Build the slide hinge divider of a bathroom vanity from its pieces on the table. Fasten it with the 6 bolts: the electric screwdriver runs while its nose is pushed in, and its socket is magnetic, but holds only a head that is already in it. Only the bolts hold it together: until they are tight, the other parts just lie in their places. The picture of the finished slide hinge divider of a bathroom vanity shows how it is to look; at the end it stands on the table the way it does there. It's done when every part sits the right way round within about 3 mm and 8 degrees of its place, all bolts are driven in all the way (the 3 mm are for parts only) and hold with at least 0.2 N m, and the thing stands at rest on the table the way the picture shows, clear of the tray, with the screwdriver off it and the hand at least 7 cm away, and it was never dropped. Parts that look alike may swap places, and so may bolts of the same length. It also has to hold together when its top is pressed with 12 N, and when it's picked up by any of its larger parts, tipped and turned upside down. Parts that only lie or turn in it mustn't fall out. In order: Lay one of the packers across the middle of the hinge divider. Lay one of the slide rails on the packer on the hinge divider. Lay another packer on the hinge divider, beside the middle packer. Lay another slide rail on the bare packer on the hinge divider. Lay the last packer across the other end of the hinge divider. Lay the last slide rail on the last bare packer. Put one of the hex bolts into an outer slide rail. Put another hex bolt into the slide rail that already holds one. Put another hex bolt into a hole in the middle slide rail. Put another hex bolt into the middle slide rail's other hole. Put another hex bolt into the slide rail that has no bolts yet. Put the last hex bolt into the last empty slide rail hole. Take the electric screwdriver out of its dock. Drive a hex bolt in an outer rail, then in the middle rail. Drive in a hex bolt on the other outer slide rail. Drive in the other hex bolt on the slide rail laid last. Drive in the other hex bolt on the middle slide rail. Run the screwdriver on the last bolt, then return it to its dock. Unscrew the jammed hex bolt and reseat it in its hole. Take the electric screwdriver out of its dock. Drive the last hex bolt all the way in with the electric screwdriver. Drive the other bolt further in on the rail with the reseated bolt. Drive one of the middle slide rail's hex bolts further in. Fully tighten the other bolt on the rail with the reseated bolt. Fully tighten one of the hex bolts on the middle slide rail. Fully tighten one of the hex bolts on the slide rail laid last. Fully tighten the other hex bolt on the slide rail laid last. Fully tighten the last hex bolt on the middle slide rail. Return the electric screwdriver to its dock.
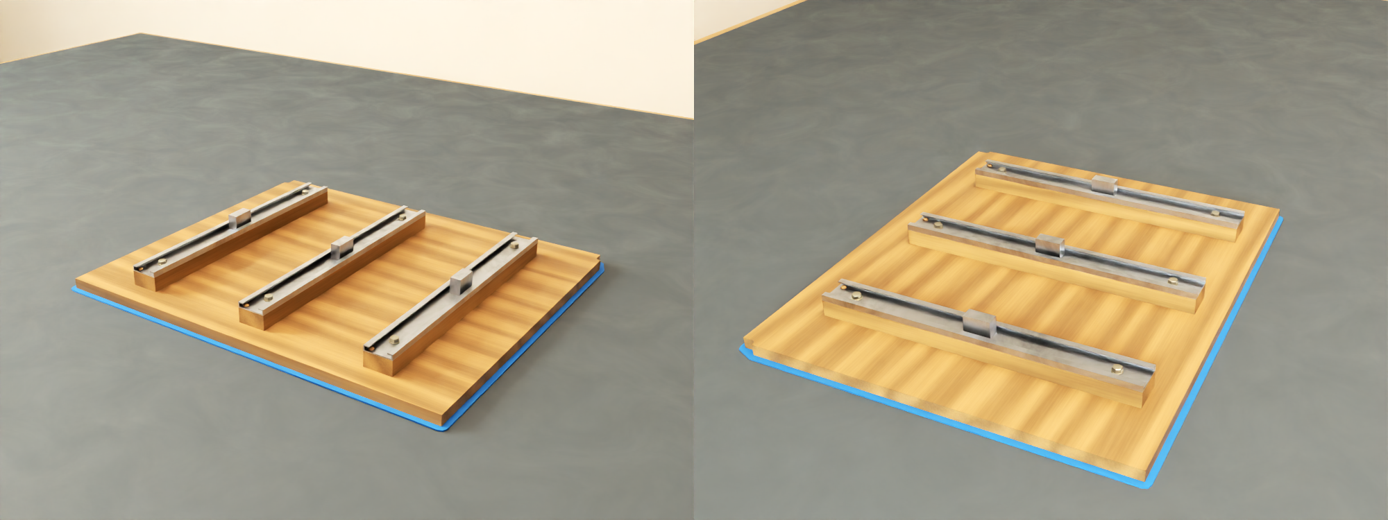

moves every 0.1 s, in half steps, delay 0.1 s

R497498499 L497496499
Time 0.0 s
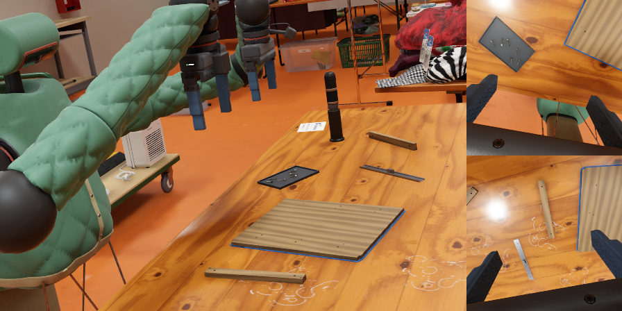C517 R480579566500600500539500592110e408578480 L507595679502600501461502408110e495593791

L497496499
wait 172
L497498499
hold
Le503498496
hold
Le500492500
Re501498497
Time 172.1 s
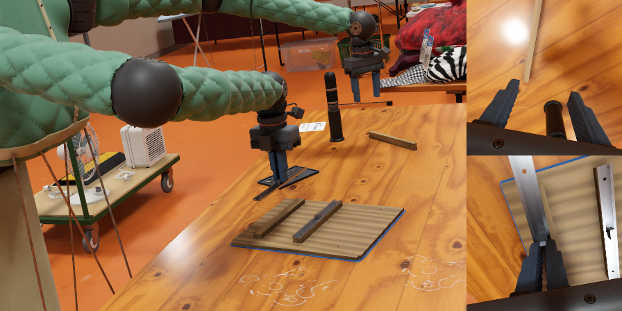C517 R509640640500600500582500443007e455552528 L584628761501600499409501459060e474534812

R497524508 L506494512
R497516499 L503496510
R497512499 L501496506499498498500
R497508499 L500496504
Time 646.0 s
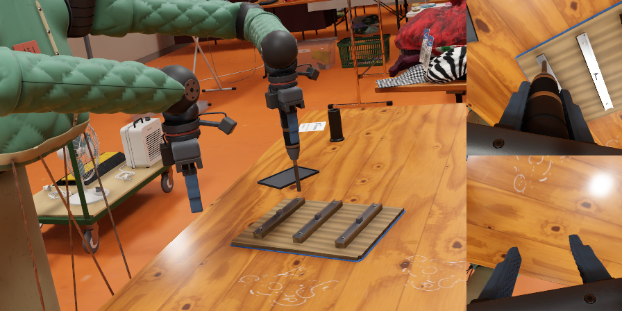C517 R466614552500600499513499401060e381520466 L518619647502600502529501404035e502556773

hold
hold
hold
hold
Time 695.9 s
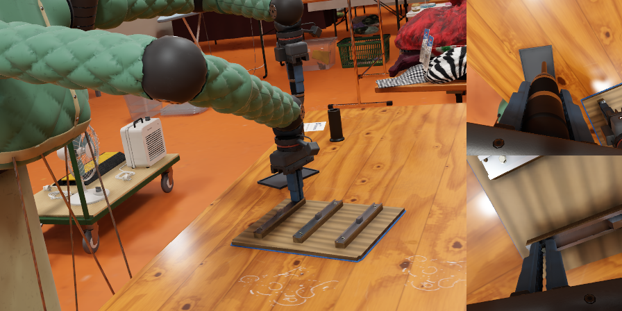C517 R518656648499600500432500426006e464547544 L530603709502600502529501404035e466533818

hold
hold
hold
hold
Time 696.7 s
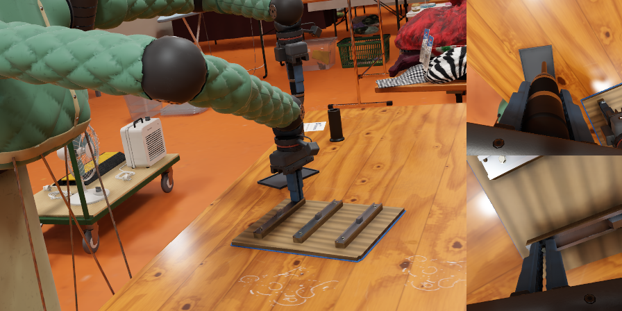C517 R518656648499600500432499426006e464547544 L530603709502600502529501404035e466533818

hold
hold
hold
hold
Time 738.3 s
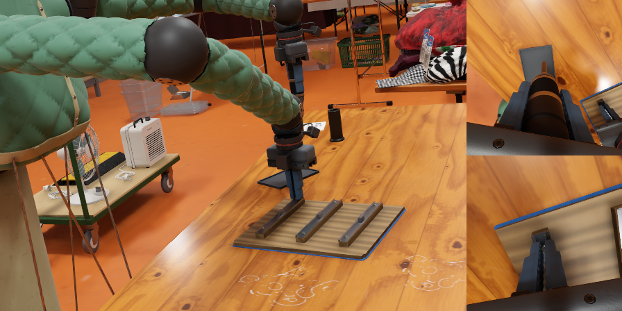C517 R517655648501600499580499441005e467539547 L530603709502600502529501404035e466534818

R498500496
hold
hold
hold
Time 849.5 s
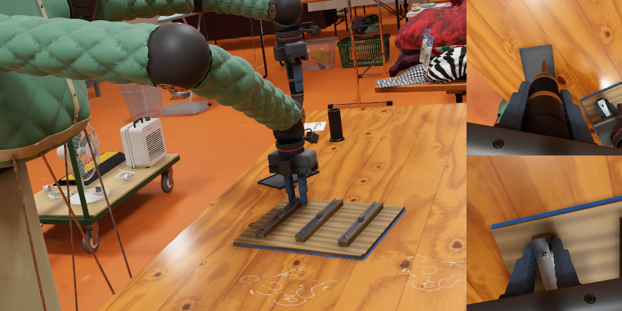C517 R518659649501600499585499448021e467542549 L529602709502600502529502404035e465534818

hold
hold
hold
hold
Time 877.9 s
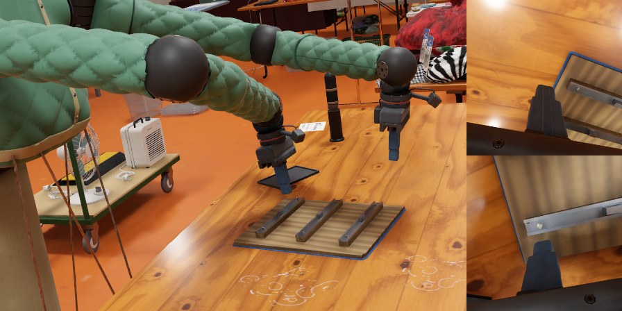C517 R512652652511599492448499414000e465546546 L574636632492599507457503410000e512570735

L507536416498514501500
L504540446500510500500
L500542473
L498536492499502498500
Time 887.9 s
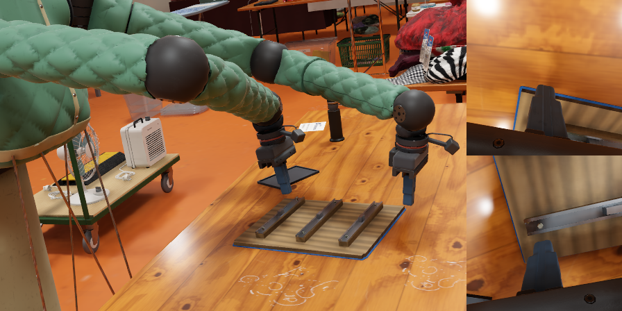C517 R512652652511599492449499414000e465547547 L576656614491599508448502415000e512578713

L497508499
L496508500
L496508502
L498506501
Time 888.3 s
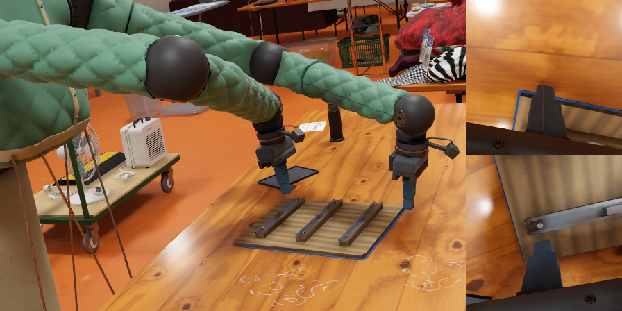C517 R512652652511599492449499414000e465547547 L576658614491599508448502415000e511579713

L497504499
L496504497
L497504499
L498504501
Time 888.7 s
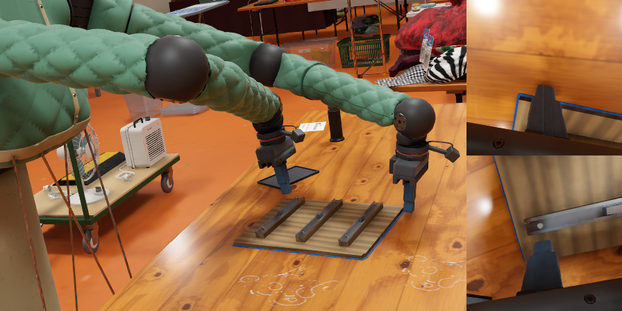C517 R512652652511599492449499414000e465547547 L576660614491599508448502415000e511580713

L496502502
L492500502
L492498502
L492496502
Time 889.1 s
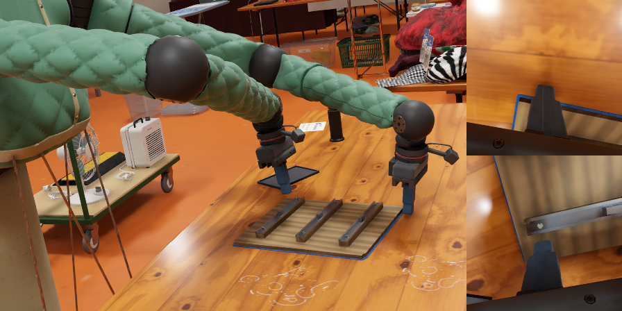C517 R512652652511599492449499414000e465547547 L575661615491599508448502415000e510580713

L490496503
L490496503
L490496503
L490496503
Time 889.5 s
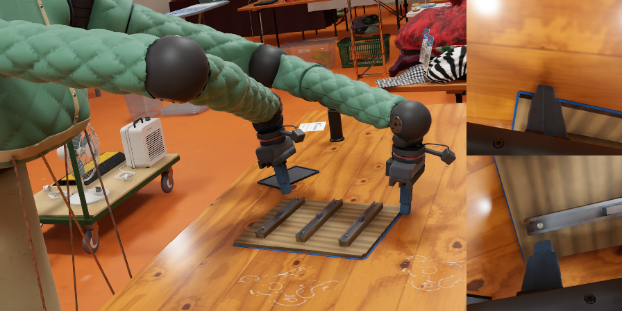C517 R512652652511599492449499414000e465547547 L574661616491599508448502414000e510581715

L497496499
hold
hold
hold
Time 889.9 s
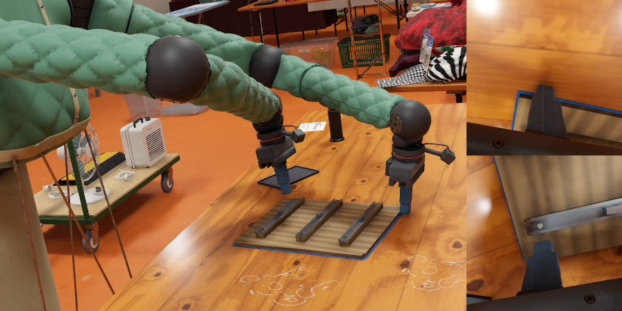C517 R512652652511599492449499414000e465546547 L574661616491599508448502414000e510581715

hold
hold
hold
hold
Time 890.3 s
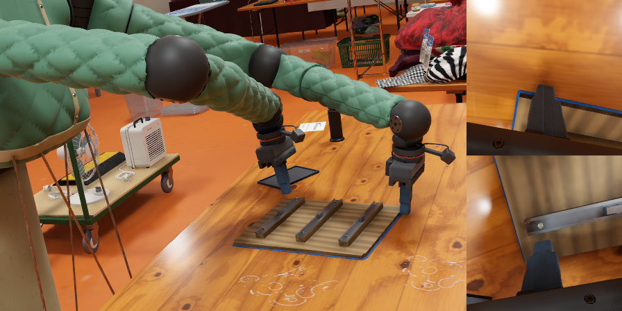C517 R512652652511599492449499414000e465547547 L574661616491599508448502414000e510581715

hold
hold
hold
hold
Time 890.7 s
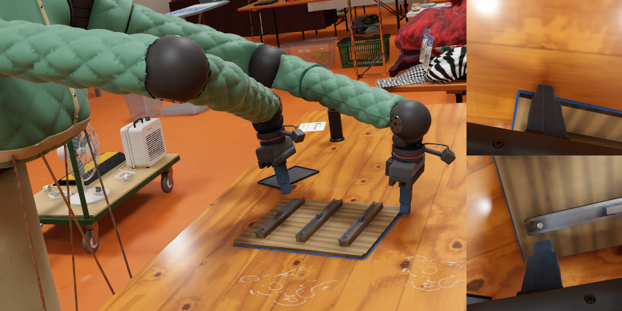C517 R512652652511599492449499414000e465547547 L574661616491599508448502415000e510581715

hold
hold
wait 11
R497500499
R497504499
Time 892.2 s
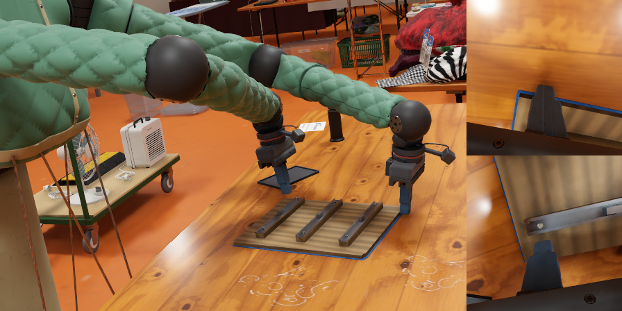C517 R512652652511599492449499414000e465547547 L574661616491599508448502415000e510581715

R496508500
R496508500
R497508499
R499508498
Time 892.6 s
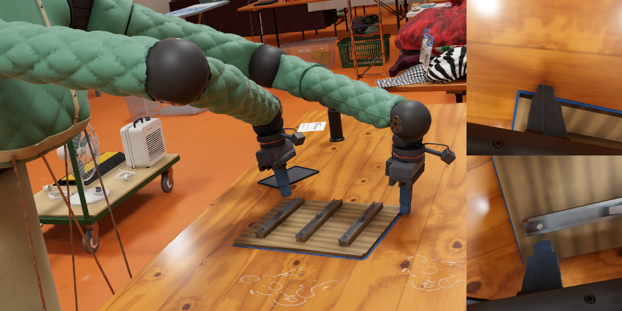C517 R512654652511599492449499414000e465548547 L574661616491599508448502414000e510581715

R497510499
R497508499
R497504499
R496504497
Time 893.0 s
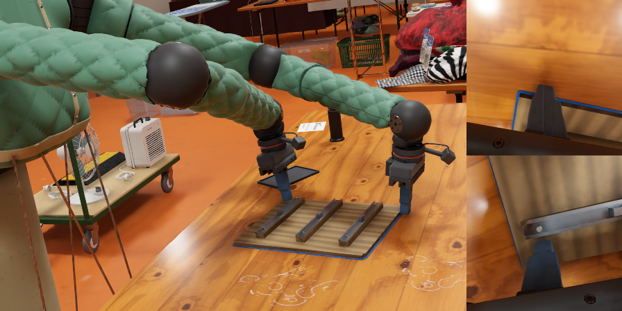C517 R512657652511599492449499414000e465549547 L574661616491599508448502414000e510581715

R496506497
R499506498
R500504500
R501502497
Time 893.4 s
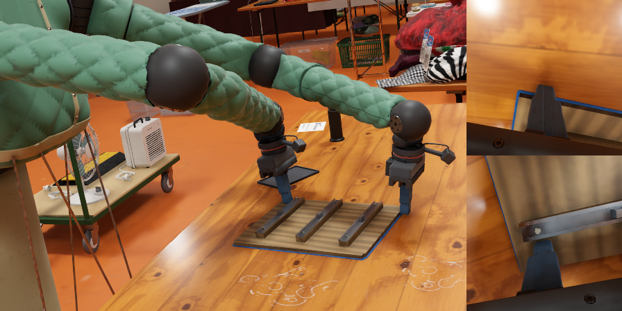C517 R512658651511599492449499414000e465551548 L574661616491599508448502414000e510581715

R503500496
R504498495
R504496495
R504496494
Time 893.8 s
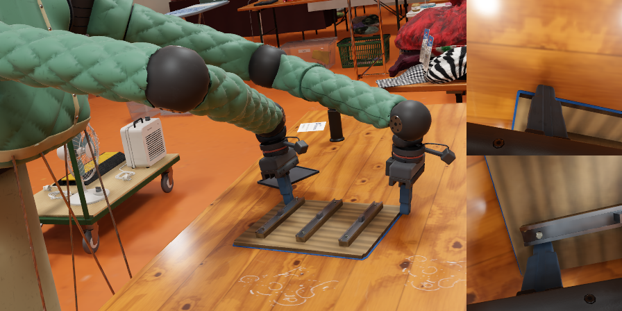C517 R513659651511599492449499414000e465551548 L574661616491599508448502414000e510581715

R497496499
hold
R497498499
hold
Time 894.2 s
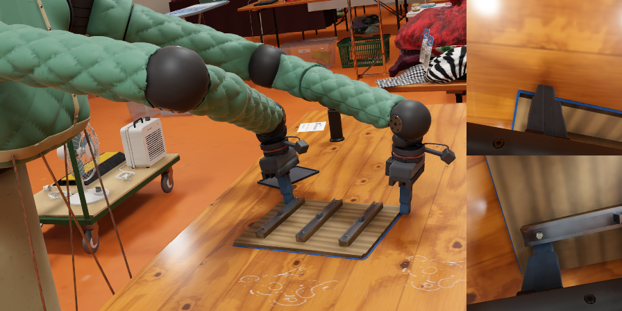C517 R513659651511599492449499414000e465551547 L574661616491599508448502414000e510581714

hold
hold
hold
hold
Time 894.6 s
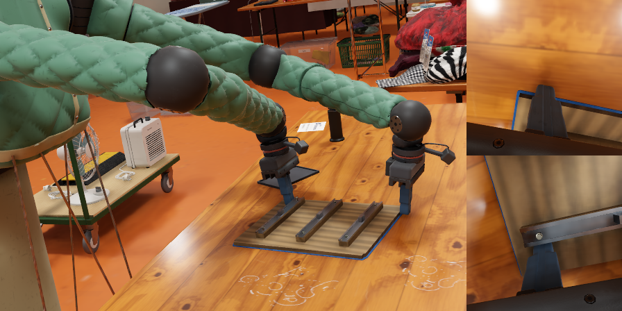C517 R513659651511599492449499414000e465551547 L574661616491599508448502414000e510581715

hold
hold
hold
hold
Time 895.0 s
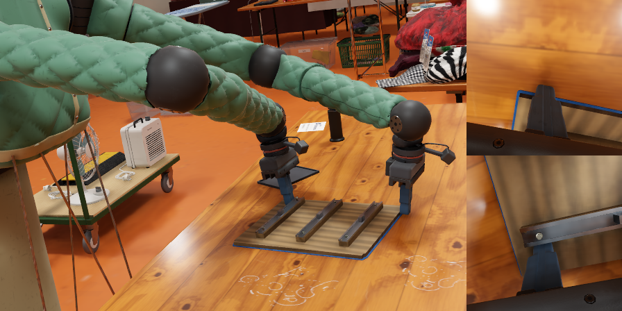C517 R513659651511599492449499414000e465551547 L574661616491599508448502414000e510581715

hold
hold
hold
hold
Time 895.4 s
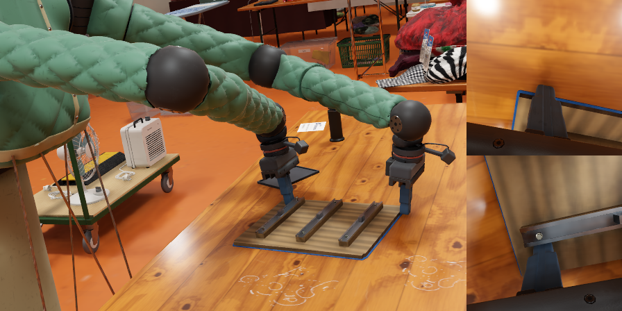C517 R513659651511599492449499414000e465551547 L574661616491599508448502414000e510581715

hold
hold
hold
hold
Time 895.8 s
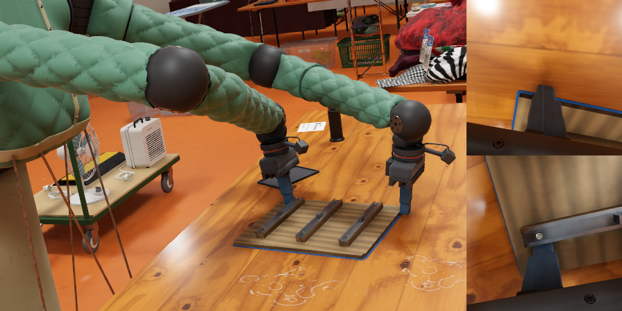C517 R513659651511599492449499414000e465551547 L574661616491599508448502415000e510581715

hold
hold
hold
hold
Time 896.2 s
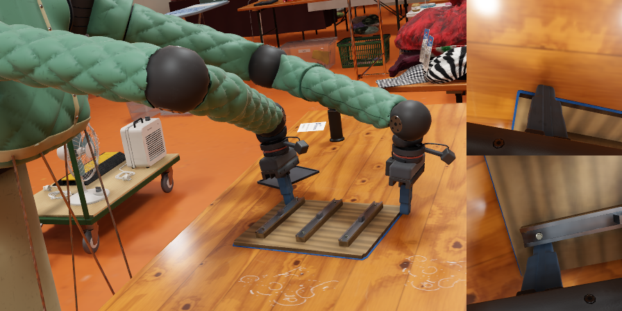C517 R513659651511599492449499414000e465551547 L574661616491599508448502414000e510581715

hold
hold
hold
hold
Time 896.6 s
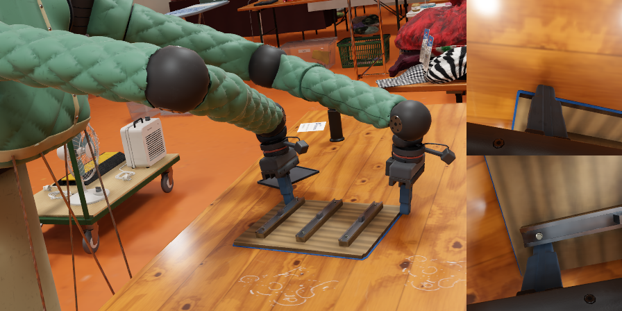C517 R513659651511599492449499414000e465551547 L574661616491599508448502414000e510581715

hold
hold
hold
hold
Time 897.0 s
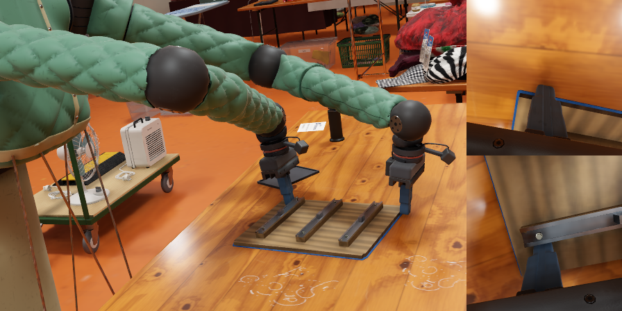C517 R513659651511599492449499414000e465551547 L574661616491599508448502414000e510581715

hold
hold
hold
hold
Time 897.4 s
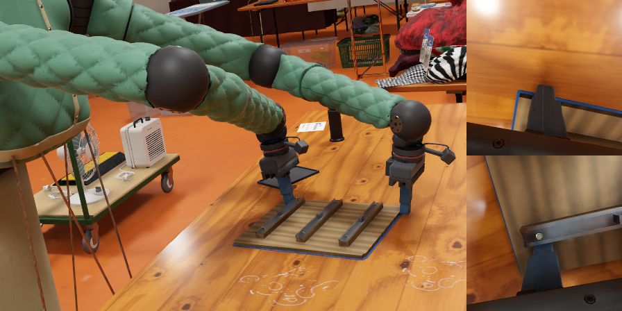C517 R513659651511599492449499414000e465551547 L574661616491599508448502414000e510581715

hold
hold
hold
hold
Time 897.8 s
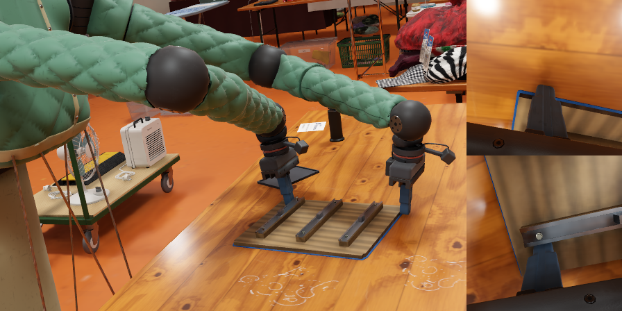C517 R513659651511599492449499414000e465551547 L574661616491599508448502414000e510581715

hold
hold
hold
hold
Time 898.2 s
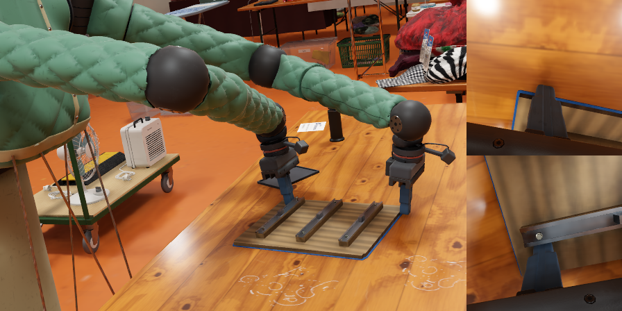C517 R513659651511599492449499414000e465551547 L574661616491599508448502414000e510581715

hold
hold
hold
hold
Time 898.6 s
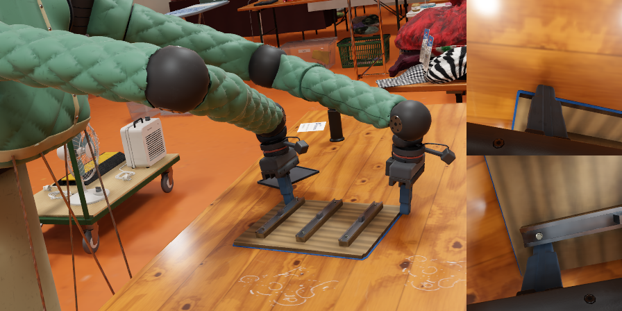C517 R513659651511599492449499414000e465551547 L574661616491599508448502414000e510581715

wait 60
R499496498 L496496500
L492496502
R501496497 L491496505
R503498496
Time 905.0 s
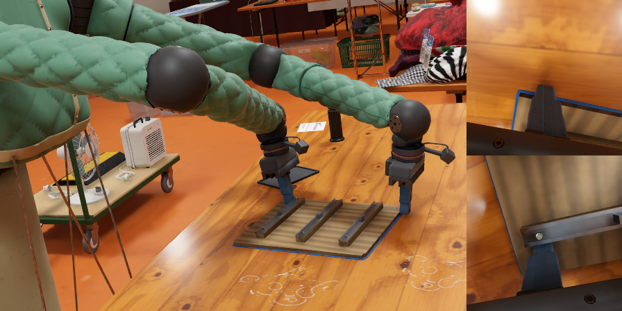C517 R513659651511599492449499414000e465551547 L574661616491599507448502414000e510581715

hold
hold
hold
hold
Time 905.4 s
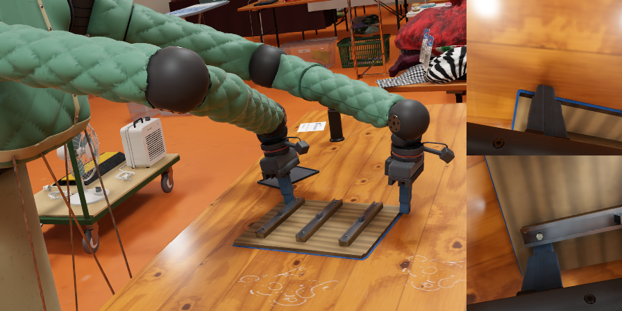C517 R513659651510599493449499414000e464551547 L574661616492599507448502415000e510581716

hold
hold
hold
hold
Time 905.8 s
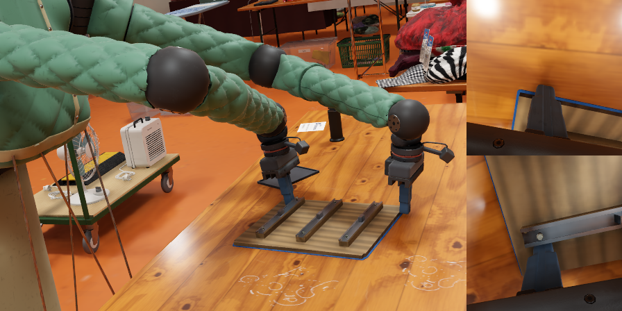C517 R513659651510599493449499414000e464551547 L574661616492599507448502415000e510581716

hold
hold
hold
L489498505
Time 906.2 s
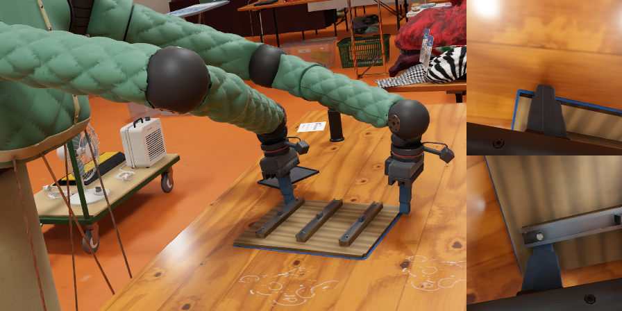C517 R513659651510599493449499414000e464551547 L574661616492599507448502414000e510581716

R504496495
L488500506
R506496495 L488500506
L486500507
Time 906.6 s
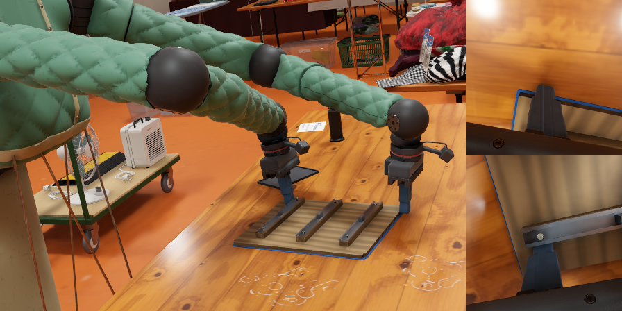C517 R513659651510599493449499414000e464551547 L574661616493600507448502414000e510581716

R507496492 L484498508
hold
hold
hold
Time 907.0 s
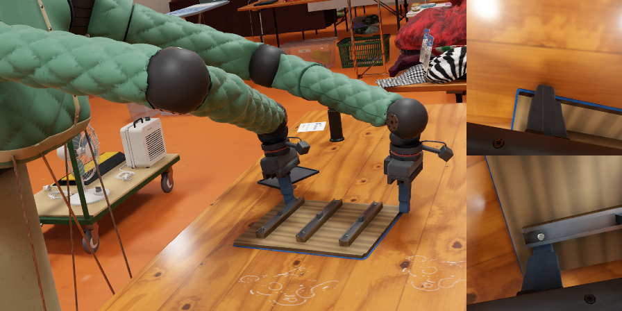C517 R513659651509599493449499414000e464551547 L574660616493600506448502414000e510581717

hold
hold
hold
L498504501
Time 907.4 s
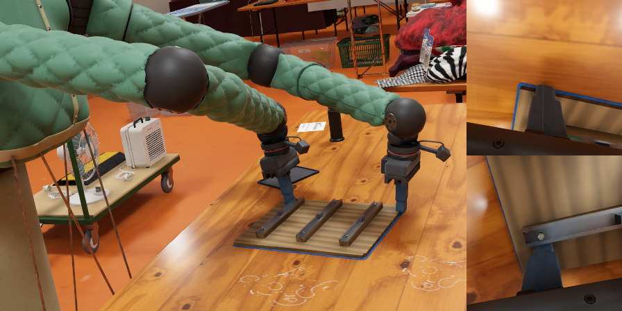C517 R513659651510599493449499414000e464551547 L572660617492599507448502414000e510581717

hold
hold
hold
hold
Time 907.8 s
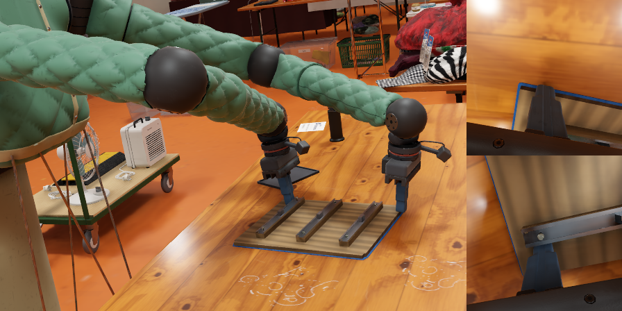C517 R513659651510599493449499414000e464552547 L572660617491599508448502415000e510581716

L496504502
R509496491 L495504503
hold
R511496490 L493504504
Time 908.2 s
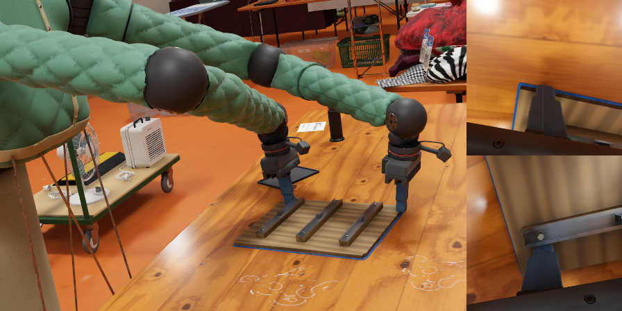C517 R514659651509599493449499414000e464552547 L572660617491599508448502415000e510581717

R512496489
R514496488 L491504505
hold
hold
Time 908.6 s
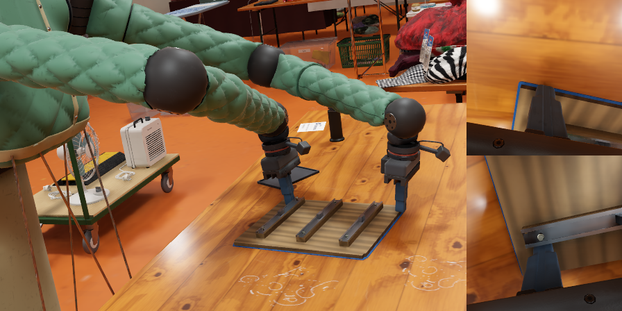C517 R514659651509599493449499414000e464552547 L572660617491599507448502414000e510581717

hold
hold
hold
hold
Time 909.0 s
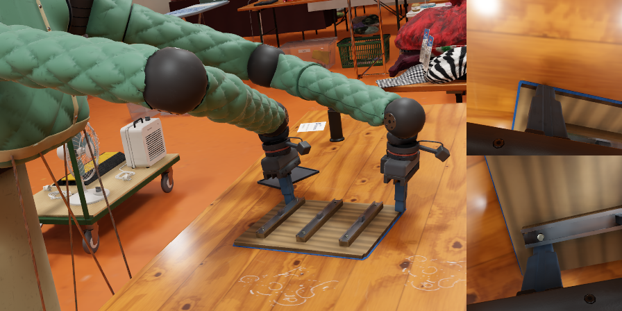C517 R514659651509599493449499414000e464552547 L572660617491599507448502414000e510581717

L495506503
hold
hold
hold
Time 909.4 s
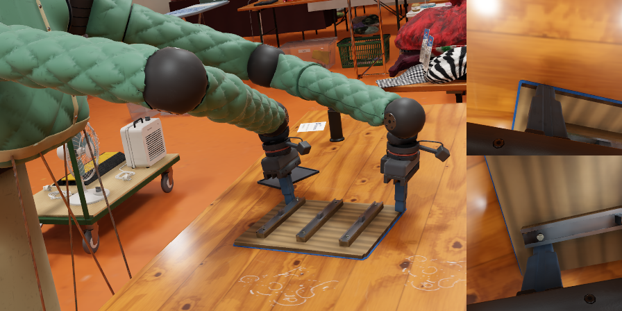C517 R514659651509599493449499414000e464552547 L572660617491599507448502414000e510581717

hold
R512494489 L493506504
R514494488
L491506505
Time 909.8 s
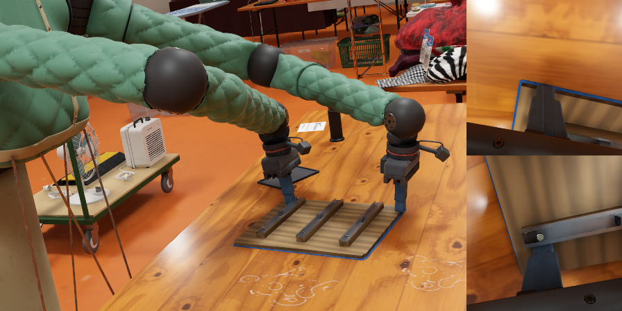C517 R514659651509599493449499414000e464552547 L571660617491599507448502414000e510581717

R515496486
L489506505
R515496486
hold
